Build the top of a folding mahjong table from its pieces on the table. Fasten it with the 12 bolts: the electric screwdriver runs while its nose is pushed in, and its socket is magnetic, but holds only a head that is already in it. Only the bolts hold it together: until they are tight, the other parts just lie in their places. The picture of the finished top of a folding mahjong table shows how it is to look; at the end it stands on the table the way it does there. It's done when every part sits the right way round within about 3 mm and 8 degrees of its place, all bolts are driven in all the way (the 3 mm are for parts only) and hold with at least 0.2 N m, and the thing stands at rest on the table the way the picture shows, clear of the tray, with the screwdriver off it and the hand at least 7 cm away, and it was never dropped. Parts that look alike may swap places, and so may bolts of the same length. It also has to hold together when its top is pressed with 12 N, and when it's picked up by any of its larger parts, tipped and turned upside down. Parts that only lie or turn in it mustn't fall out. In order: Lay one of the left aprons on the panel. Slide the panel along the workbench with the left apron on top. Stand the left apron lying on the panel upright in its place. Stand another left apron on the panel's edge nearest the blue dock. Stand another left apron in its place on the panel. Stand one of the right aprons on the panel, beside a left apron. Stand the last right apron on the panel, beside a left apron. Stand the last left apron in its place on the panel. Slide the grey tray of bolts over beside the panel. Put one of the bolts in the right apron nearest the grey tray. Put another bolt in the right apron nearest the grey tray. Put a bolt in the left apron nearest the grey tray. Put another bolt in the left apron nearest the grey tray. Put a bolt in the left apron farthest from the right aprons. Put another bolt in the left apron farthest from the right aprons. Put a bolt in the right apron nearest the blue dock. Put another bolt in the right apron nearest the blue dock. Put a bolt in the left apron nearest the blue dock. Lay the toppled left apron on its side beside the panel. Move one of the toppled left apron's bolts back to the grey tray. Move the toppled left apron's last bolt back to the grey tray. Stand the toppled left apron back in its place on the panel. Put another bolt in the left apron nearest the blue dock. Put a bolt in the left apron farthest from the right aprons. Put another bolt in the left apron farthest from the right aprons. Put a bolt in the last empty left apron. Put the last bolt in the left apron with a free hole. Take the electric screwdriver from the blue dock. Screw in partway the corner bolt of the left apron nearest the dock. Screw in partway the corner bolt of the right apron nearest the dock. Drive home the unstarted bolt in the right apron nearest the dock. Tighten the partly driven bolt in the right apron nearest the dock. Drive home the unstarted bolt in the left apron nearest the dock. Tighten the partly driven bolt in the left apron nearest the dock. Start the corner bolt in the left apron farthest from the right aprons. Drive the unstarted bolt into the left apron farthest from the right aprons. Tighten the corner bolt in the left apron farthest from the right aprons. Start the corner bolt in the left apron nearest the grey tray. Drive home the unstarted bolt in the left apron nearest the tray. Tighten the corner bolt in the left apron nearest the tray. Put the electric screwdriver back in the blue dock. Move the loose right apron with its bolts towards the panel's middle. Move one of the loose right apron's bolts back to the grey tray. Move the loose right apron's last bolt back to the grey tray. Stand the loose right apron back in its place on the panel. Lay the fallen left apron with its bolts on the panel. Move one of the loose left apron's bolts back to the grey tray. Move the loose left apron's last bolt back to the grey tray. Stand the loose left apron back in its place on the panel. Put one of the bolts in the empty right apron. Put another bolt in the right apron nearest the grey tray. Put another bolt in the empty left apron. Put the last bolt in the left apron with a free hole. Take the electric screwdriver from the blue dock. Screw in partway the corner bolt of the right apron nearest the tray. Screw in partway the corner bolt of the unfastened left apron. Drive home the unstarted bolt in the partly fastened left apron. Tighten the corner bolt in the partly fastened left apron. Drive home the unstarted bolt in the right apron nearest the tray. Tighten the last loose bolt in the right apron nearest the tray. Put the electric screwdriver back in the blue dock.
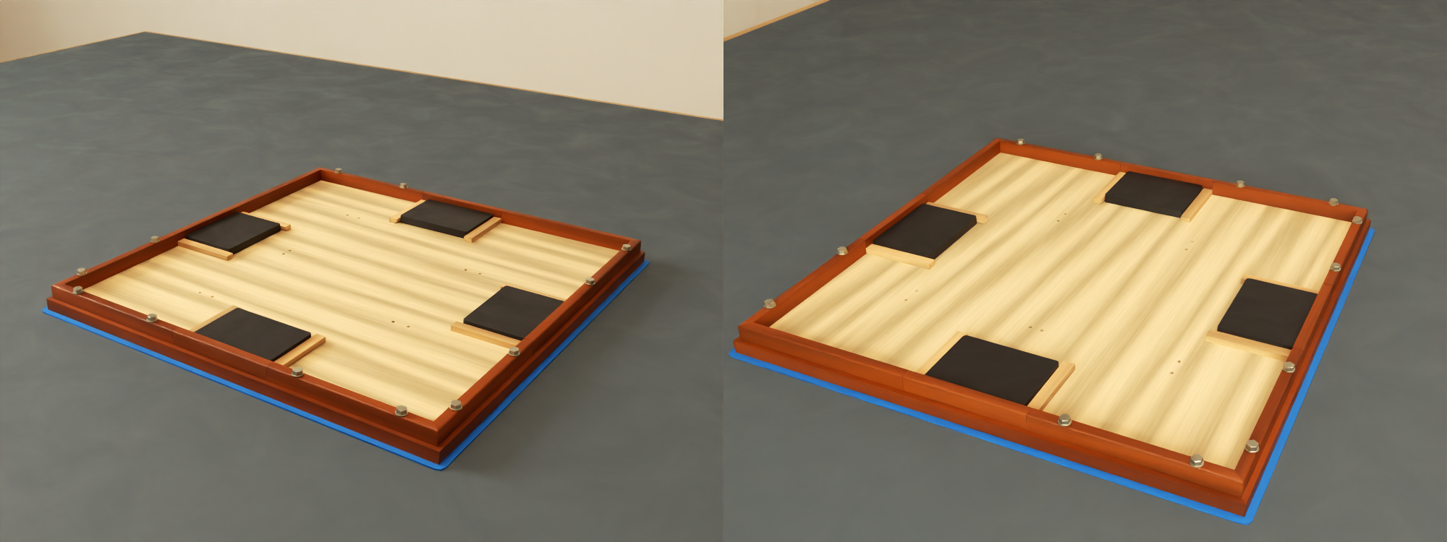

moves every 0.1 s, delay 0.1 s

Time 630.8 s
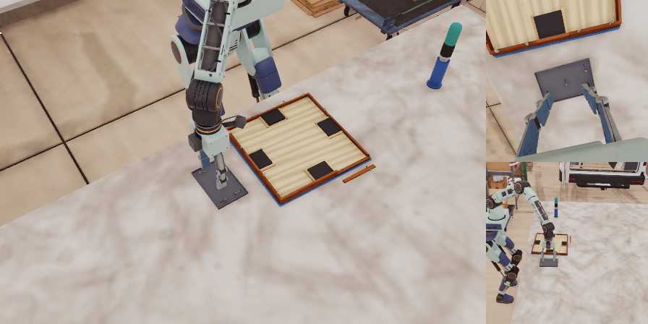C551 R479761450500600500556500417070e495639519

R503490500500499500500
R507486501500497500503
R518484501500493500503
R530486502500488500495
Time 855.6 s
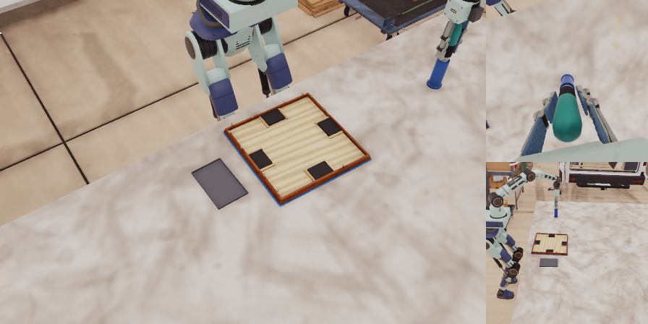C551 R655740552500600500583500556046e573644573

hold
R500500500500500500460
R500500500500500500460
R500500500500500500460
R500500500500500500465
hold
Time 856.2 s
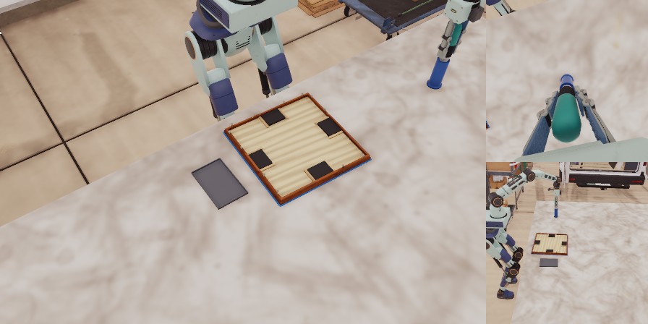C551 R655740553500600500583500556035e573644573

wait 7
R500498500
R500494500
R499486500
R499476500
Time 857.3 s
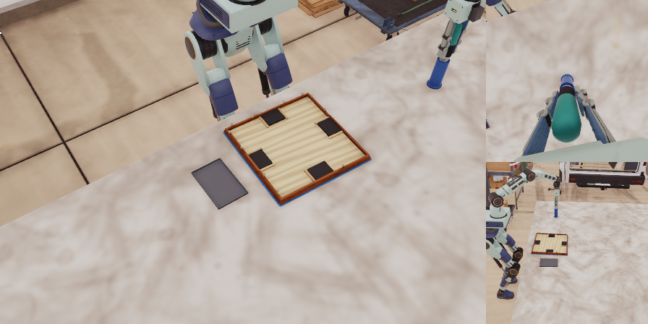C551 R655738552500600500583500556035e573643573

R500466500
R501459500
R500456501
R498456500
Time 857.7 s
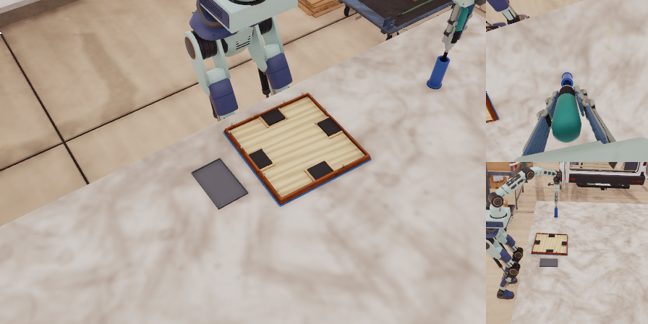C551 R655725552500600500583500556035e571640574

R491462497
R482470494
R469483490e472471494
R459494488
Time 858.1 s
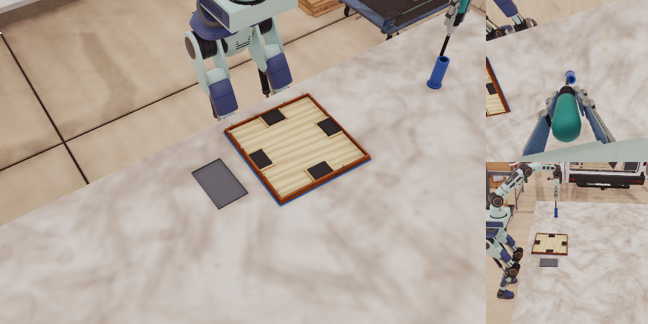C551 R647710550500600500583500557035e563629574

R453502486
R451506488
R449508488
R448508489
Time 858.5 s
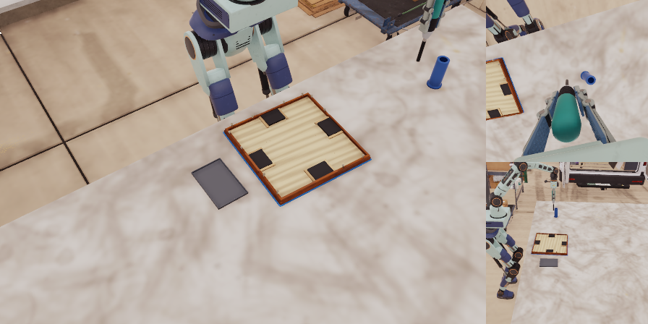C551 R626713544501600500583499556035e547616573

R449508490
R449509492
R450509493
R449510492
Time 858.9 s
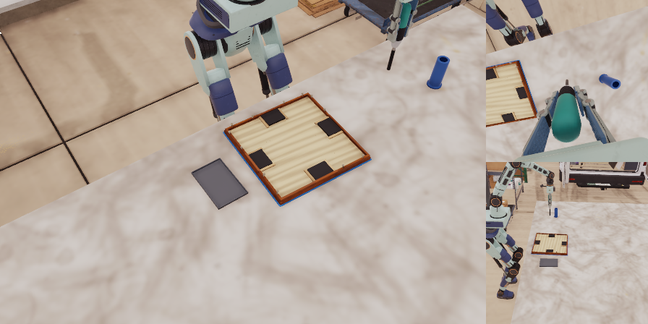C551 R604717540501600500583499556035e533608576

R450510492
R450511493
R450511494
R449512495
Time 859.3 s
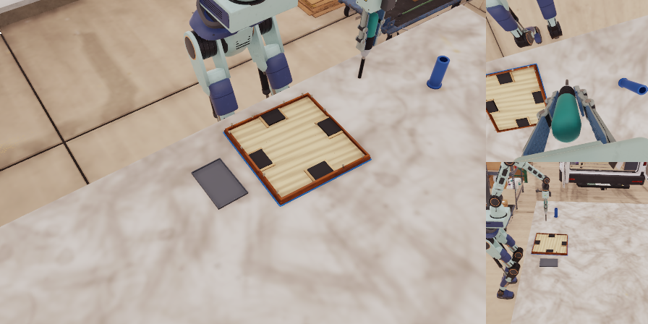C551 R585722537501600500583499556035e525604579

R450513496
R452514496
R458514497
R468513498
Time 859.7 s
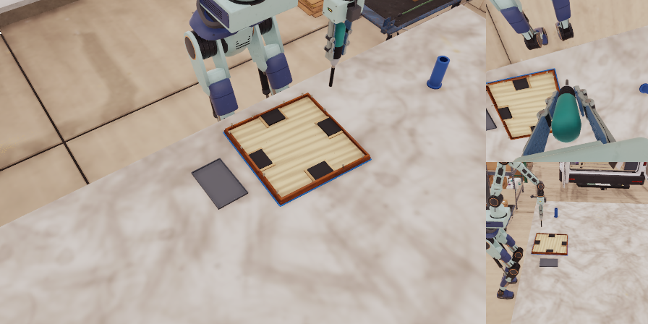C551 R564728535501600500583499556035e517601582

R481510498
R491505499
R497502500
hold
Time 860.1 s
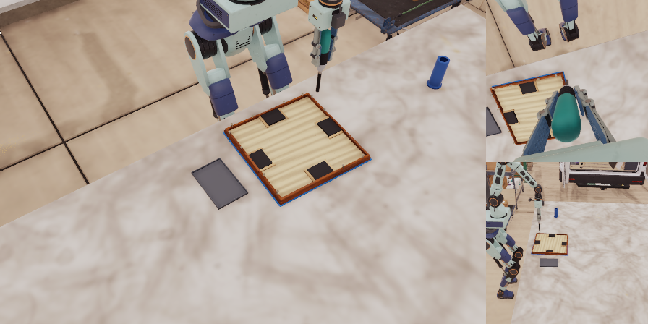C551 R556732535500600500583500556035e515601582

hold
hold
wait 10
R499499499500498500500
R498499499500495500500
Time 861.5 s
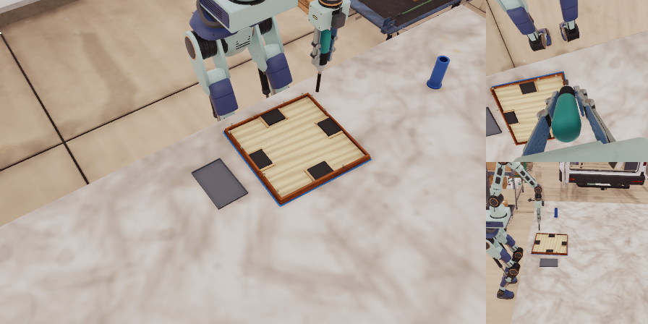C551 R556732534500600500582500557035e515601582

R496499498500490500500
R494499497500484500500
R493500496500482500500
R493501496500483500500
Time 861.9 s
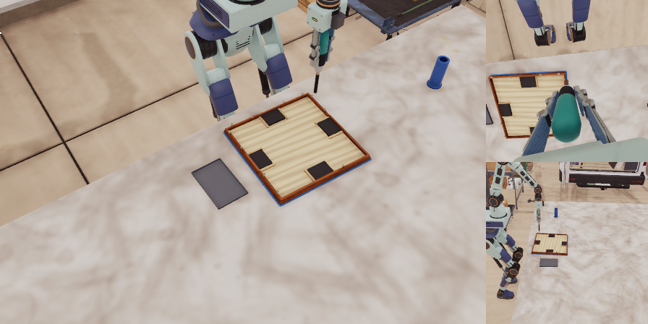C551 R555732533500600500571500571035e514601582

R495502498500487501500
R497502499500493501500
R499501500
hold
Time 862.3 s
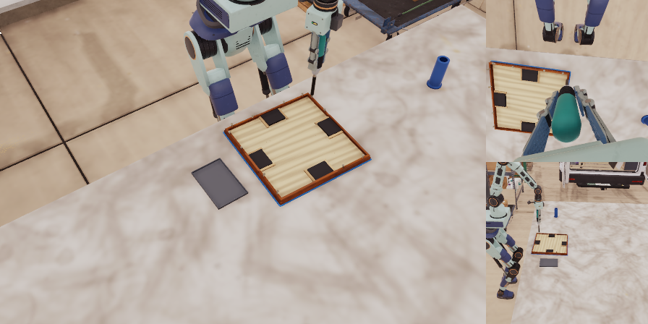C551 R553734532499600501559500581035e514601580

hold
R500499500
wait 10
R500501500
R500503500
R500503500
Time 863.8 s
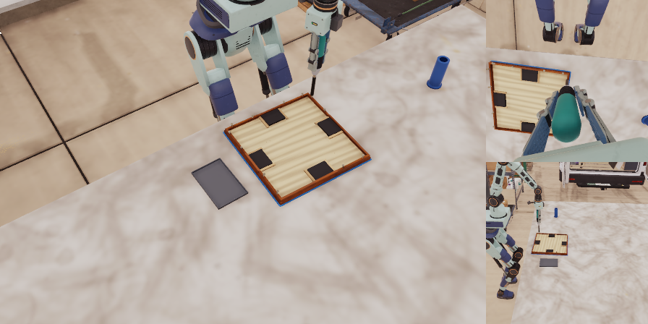C551 R553734532499600501559500581035e514601580

hold
hold
R500500501
hold
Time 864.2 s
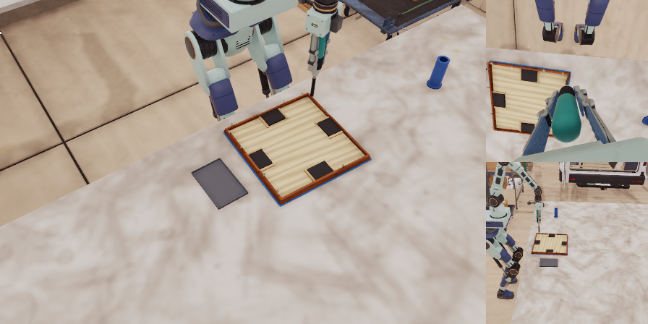C551 R553735532499600501559500581035e514601579

R501500502
hold
hold
hold
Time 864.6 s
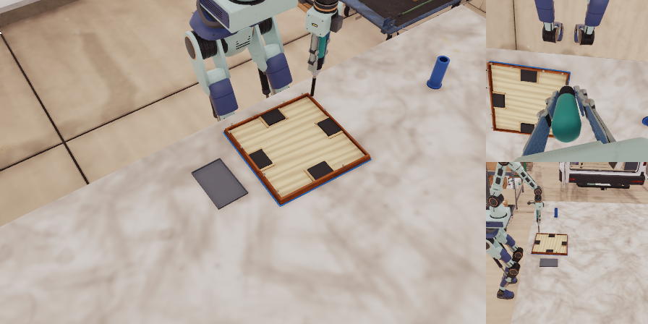C551 R553735533499600501559500581035e515602579

hold
hold
hold
hold
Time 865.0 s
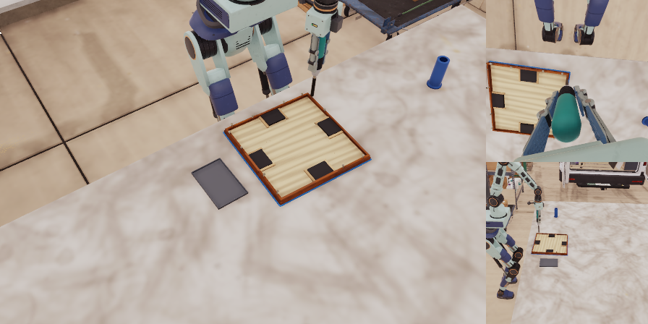C551 R553735533499600501559500581035e515602579

hold
hold
R500502500
R500504500
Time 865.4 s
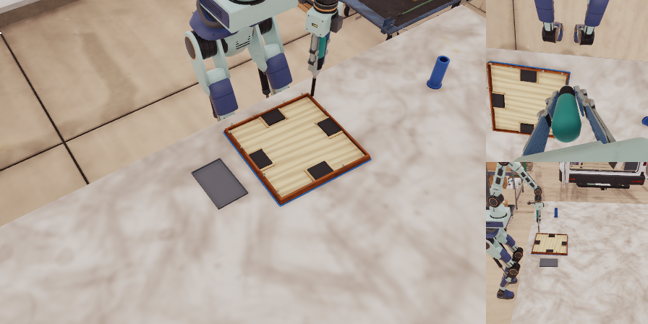C551 R553735533499600501559500581035e515602579

R499504500
hold
R500503500
hold
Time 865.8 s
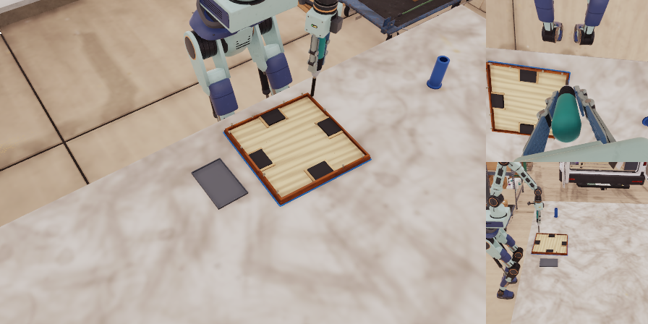C551 R553736533499600501559500581035e515602579

R500503500
hold
R499502500
hold
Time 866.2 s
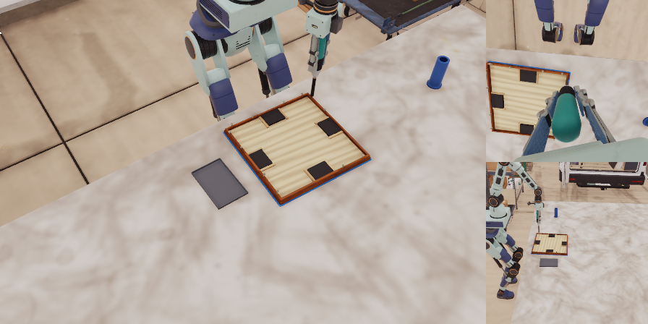C551 R553736533499600501559500581035e515602578

hold
hold
hold
hold
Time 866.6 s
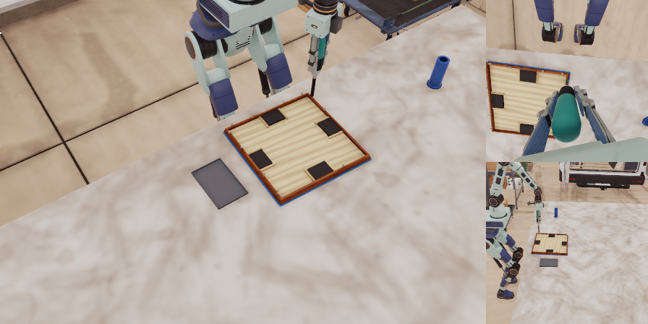C551 R553736533499600501559500581035e515602578

hold
hold
R500503500
hold
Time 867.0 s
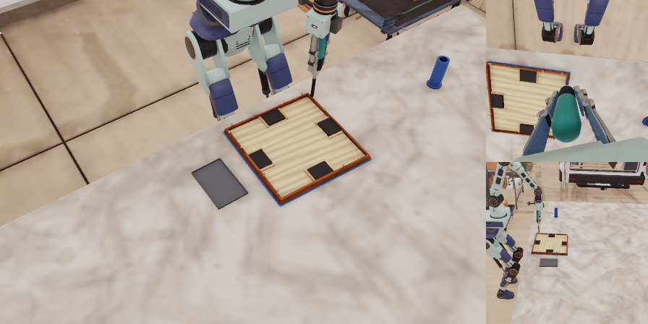C551 R553736533499600501559500581035e515602578

hold
hold
hold
hold
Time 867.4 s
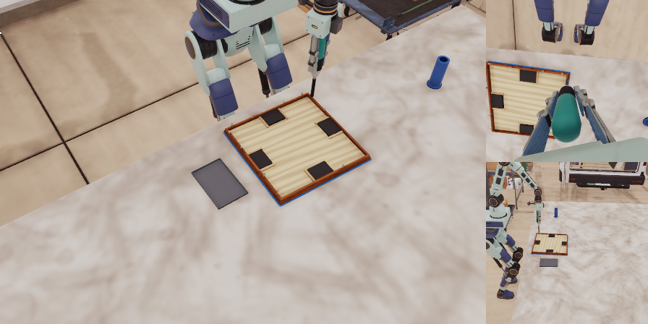C551 R553736533499600501559500581035e515602578

hold
hold
hold
hold
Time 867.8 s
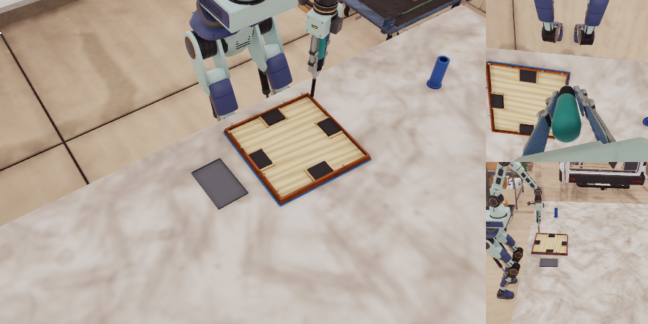C551 R553736533499600501559500581035e515602578

hold
hold
hold
hold
